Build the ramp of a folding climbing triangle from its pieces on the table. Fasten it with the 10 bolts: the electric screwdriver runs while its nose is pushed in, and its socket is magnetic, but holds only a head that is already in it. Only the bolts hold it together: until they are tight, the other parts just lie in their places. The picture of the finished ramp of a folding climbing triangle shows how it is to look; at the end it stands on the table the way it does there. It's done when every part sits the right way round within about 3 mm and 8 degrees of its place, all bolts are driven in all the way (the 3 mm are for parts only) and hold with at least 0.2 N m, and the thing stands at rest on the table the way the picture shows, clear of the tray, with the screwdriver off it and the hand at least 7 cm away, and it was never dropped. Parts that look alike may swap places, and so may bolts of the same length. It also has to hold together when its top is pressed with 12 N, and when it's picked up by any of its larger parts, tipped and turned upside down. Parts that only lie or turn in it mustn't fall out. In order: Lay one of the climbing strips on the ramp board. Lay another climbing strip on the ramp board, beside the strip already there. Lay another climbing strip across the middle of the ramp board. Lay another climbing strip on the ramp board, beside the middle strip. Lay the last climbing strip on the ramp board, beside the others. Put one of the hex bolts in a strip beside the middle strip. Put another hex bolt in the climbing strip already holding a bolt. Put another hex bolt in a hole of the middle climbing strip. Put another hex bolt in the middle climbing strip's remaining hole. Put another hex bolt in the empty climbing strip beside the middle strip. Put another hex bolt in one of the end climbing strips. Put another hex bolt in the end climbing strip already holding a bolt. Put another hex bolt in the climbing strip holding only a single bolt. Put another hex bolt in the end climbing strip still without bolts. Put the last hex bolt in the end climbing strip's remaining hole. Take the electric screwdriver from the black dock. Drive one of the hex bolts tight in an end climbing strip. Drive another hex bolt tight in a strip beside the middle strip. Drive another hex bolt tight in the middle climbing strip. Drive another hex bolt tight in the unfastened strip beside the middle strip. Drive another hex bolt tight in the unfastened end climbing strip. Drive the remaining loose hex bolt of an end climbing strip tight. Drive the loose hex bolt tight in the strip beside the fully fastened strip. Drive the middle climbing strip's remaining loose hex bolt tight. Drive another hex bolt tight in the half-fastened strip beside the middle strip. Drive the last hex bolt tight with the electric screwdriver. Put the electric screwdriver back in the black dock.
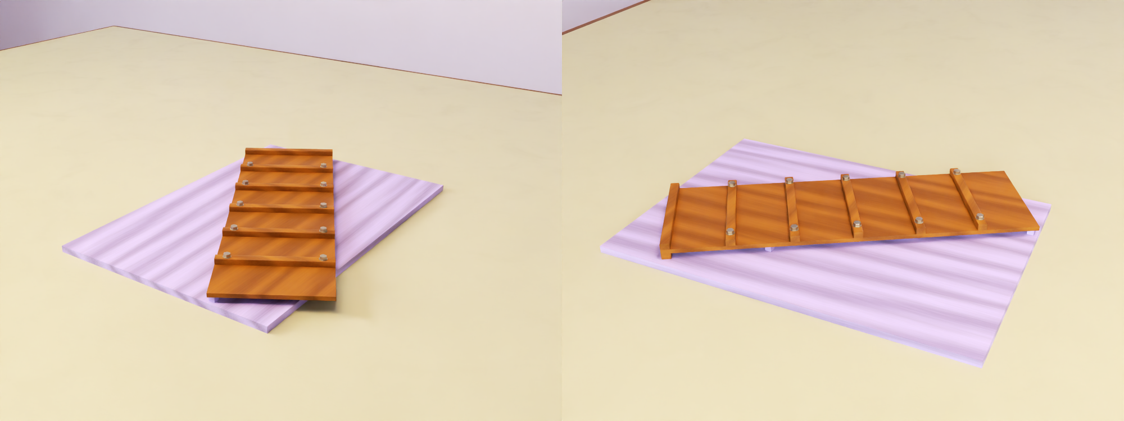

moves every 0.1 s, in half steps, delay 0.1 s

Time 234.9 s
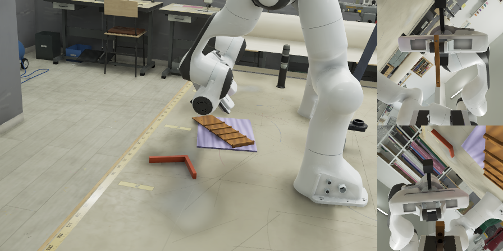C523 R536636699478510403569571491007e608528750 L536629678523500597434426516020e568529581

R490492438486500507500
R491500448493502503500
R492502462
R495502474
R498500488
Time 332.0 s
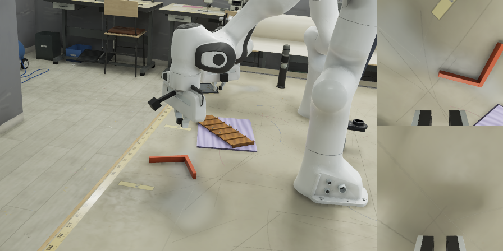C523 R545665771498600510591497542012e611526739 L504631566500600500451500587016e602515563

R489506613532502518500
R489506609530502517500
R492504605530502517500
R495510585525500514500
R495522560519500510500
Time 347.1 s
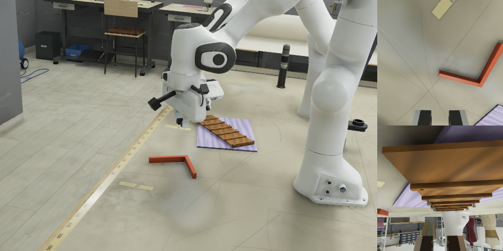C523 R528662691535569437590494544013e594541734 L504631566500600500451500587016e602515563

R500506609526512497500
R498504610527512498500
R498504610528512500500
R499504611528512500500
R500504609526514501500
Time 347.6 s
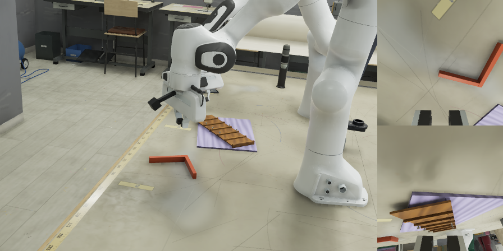C523 R528663720530582451594484530013e598537738 L504631566500600500451500587016e602515563

R498504610526514501500e508492505
R498504610526514501500
R497504612527514503500
R498504614527516503500
R498504614527516503500
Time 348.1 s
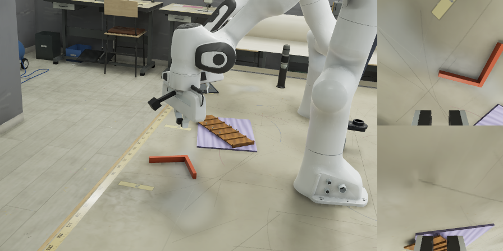C523 R528664750523592467597480512013e599535741 L504631566500600500451500587016e602515563

R496506615525514504500
R496508615526516505500
R493506614526516505500
R493504614524516506500
R496504615524516508500
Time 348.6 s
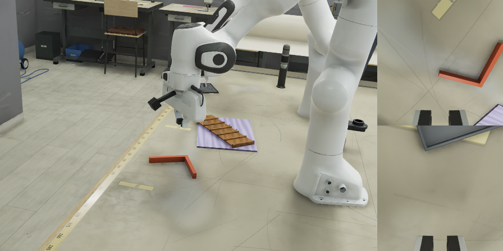C523 R527666780515598485598483493013e597537745 L504631566500600500451500587016e602515563

R498504614524518508500
R495502613524518508500
R494502611524516508500
R493500607523514511500
R495508596519514510500
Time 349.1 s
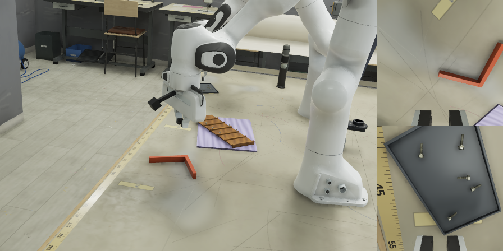C523 R526666810507600504597494476013e593541749 L504631566500600500451500587016e602515563

R496516576515512507500
R497528550510506505500
R498536524506502504500
R501538508
R498528501
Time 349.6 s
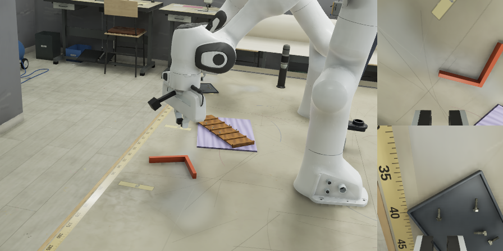C523 R526673822504599511595500470013e588548753 L504631566500600500451500587016e602515563

R498516501
hold
hold
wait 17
R500502500
R500506500
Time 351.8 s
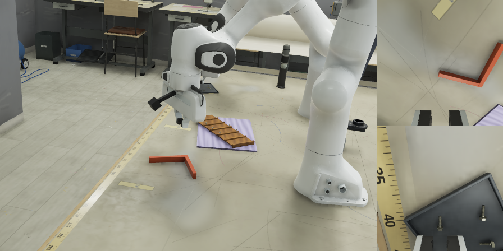C523 R525675822503599511595500470013e587550754 L504631566500600500451500587016e602515563

R500508500
R500508500
R500506500
R500506500
R500504500
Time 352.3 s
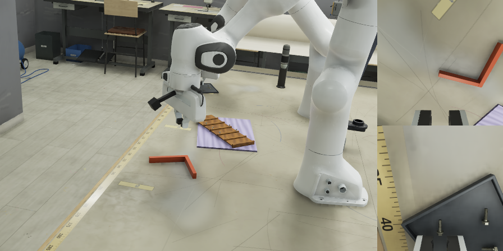C523 R525677822503599511595500470013e586551754 L504631566500600500451500587016e602515563

R500504500
R500504500
R500506500
hold
R500504500
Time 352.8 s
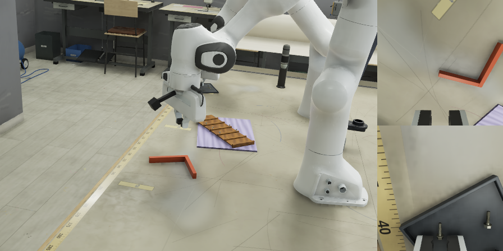C523 R525678822503599511595500470013e586552754 L504631566500600500451500587016e602515563

R500502500500500500487
hold
hold
hold
hold
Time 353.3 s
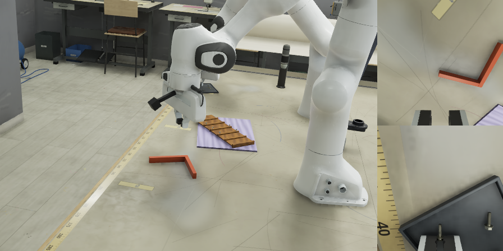C523 R525678822503599511595500470006e586552754 L504631566500600500451500587016e602515563

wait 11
R500498500
R500488500e500496489
R500470500
R498450494500498500500
R499444485499492498500
R496456467497482497500
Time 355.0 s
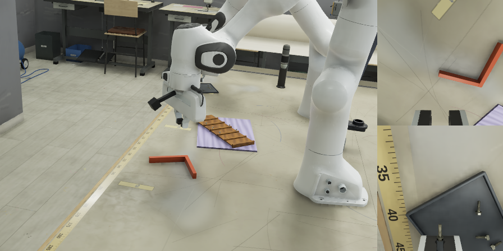C523 R525669821503599511596500473006e589546751 L504631566500600500451500587016e602515563

R497474448496470495500
R495488423494456496500
R495494406494446496500
R496498399494442496500
R498498396494440496500
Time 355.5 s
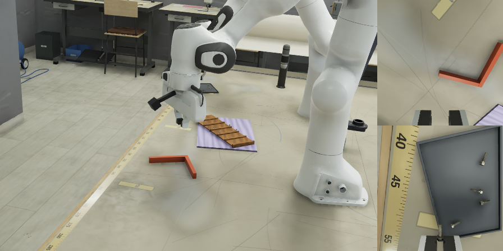C523 R524666800503600508599496514006e596538747 L504631566500600500451500587016e602515563

R498500396497440497500
R498500398499440498500
R499498396501440497500
R502496392503440497500
R504498392505440496500
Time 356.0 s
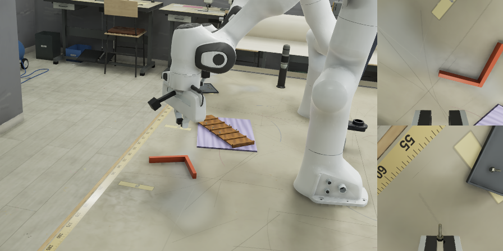C523 R524665772501600509576493565006e601533740 L504631566500600500451500587016e602515563

R508500395507440495500
R506500397509440497500
R506498397511440496500
R509498398512440493500
R509496398514442493500
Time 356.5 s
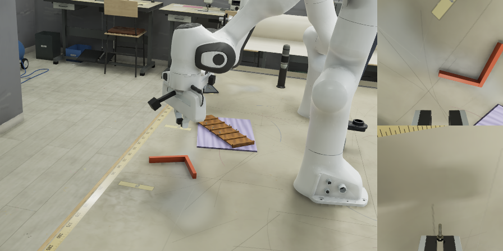C523 R526665745498598519529483594006e606531730 L504631566500600500451500587016e602515563

R512496400516442492500
R511496398518442491500
R512496400520444490500
R515496398523444487500
R518494399525444486500
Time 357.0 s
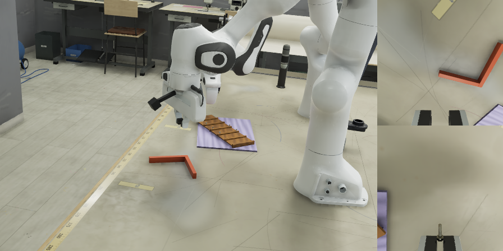C523 R530664718493594534475466591006e610531719 L504631566500600500451500587016e602515563

R520494399528446483500
R519494403530448482500
R519494403531448480500
R517496404533450479500e511526443
R521500402536452476500
